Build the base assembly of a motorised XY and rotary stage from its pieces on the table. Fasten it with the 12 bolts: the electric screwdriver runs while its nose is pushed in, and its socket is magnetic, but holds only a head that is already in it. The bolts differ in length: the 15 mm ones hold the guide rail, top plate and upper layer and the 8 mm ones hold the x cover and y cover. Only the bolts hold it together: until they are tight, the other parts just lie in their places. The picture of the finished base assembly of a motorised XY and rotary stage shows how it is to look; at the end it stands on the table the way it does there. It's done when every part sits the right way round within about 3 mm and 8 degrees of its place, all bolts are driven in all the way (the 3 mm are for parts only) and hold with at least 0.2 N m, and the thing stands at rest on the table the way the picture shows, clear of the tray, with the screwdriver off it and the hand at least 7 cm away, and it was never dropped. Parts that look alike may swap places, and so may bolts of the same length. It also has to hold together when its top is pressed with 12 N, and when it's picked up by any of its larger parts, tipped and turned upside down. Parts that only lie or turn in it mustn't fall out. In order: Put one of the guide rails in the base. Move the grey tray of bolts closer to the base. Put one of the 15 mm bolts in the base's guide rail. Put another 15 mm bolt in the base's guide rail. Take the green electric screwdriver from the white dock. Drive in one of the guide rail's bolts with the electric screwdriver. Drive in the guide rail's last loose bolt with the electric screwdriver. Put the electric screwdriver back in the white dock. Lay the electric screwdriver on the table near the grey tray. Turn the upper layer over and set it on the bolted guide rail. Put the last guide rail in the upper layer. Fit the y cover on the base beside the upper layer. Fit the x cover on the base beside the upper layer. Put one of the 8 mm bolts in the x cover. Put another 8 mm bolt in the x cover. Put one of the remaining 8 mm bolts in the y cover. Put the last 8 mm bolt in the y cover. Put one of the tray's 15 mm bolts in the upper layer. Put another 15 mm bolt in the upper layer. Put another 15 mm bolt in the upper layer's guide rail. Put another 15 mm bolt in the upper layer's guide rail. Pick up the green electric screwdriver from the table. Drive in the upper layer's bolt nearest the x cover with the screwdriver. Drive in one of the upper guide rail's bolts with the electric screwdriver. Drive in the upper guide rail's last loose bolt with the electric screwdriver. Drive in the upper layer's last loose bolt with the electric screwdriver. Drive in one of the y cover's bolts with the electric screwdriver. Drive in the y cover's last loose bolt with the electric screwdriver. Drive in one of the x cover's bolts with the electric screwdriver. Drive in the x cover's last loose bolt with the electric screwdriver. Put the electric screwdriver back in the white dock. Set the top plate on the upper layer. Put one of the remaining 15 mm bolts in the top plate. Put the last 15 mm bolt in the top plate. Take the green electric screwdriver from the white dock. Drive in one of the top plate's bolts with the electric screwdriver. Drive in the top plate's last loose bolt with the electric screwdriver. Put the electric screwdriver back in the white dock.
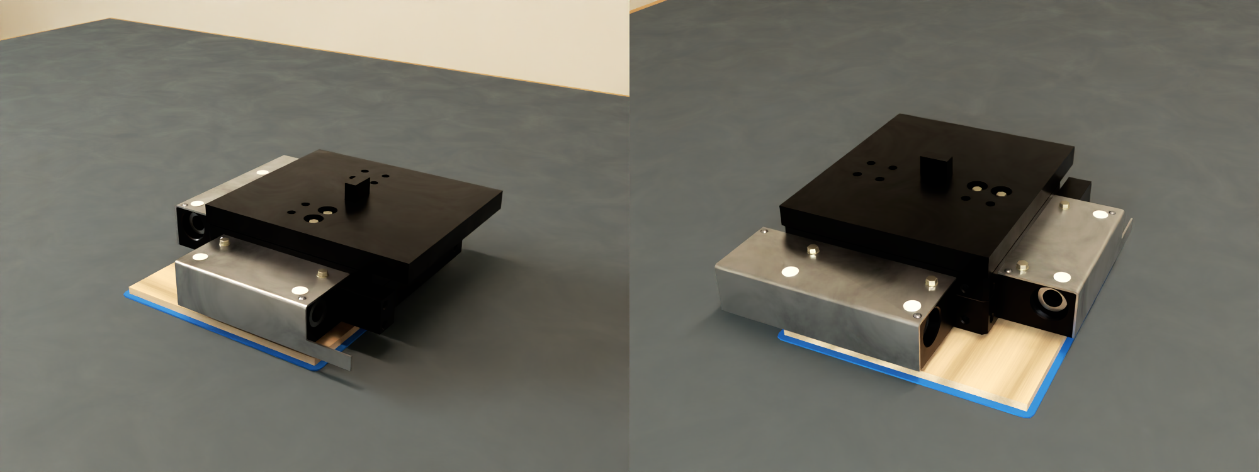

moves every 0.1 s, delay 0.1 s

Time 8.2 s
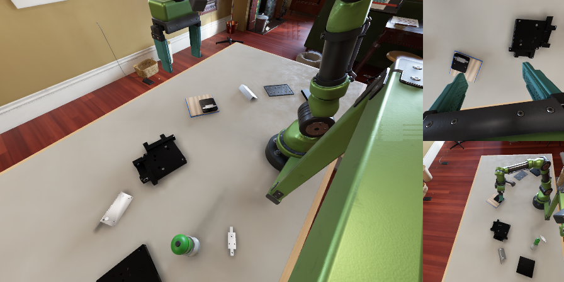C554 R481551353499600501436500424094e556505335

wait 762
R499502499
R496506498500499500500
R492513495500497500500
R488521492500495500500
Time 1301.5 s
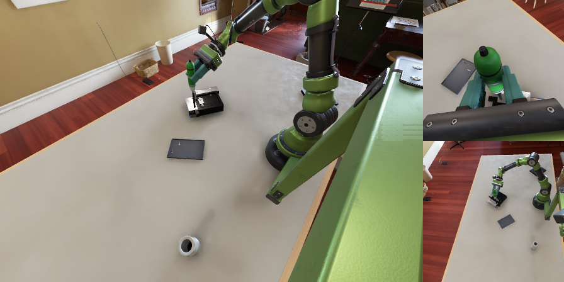C554 R480584388429554455446500584031e556511359

hold
hold
hold
hold
hold
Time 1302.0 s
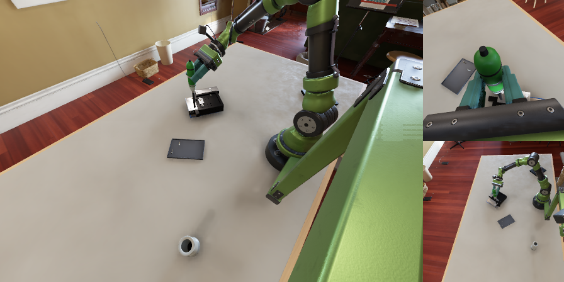C554 R480584388429554455446500584031e556511359

hold
hold
hold
hold
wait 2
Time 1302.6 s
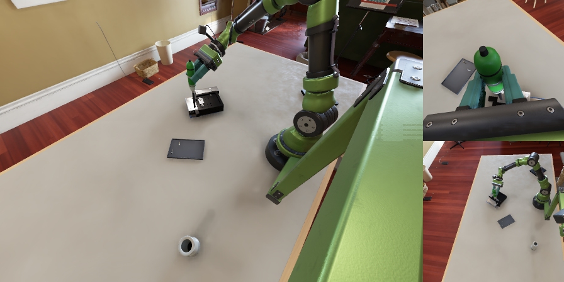C554 R480584388429554455446500584031e556511359

hold
hold
hold
hold
hold
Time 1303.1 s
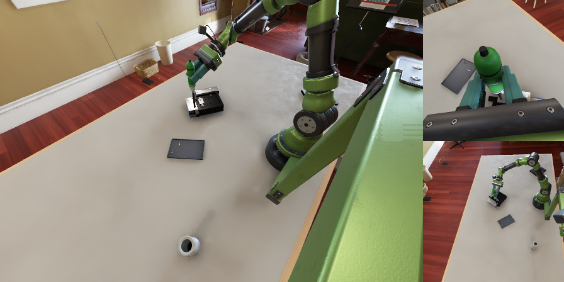C554 R480584388429554455446500584031e556511359

hold
hold
hold
hold
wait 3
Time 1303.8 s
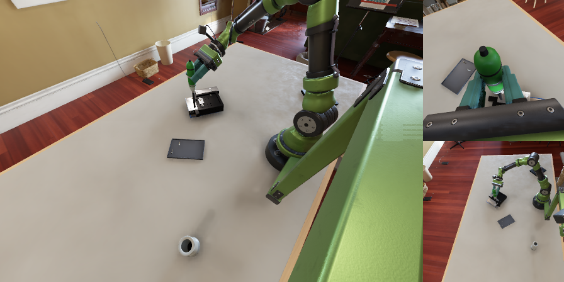C554 R480584388429554455446500584031e556511359

hold
hold
hold
hold
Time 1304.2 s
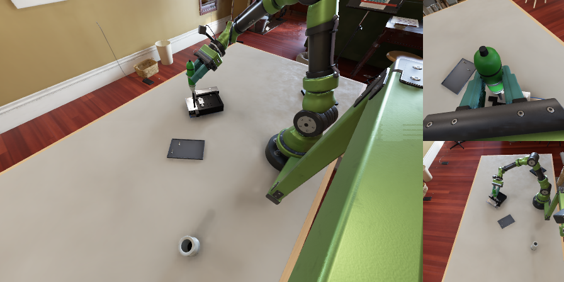C554 R480584388429554455446500584031e556511359

hold
hold
hold
R502502501
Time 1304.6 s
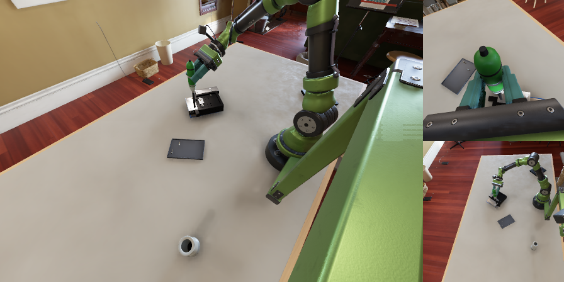C554 R480584388429554455446500584031e556511359

hold
R502503501
R503503501503500498500
hold
